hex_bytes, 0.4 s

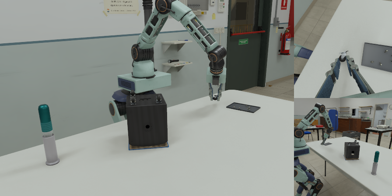R 358 402 1336, 11 89 45, 96 3 -28, 23. Base. Camera 1216, -1 28 96, 100 5 0

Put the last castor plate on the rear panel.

6D780D72269992EB4FFFF800800800
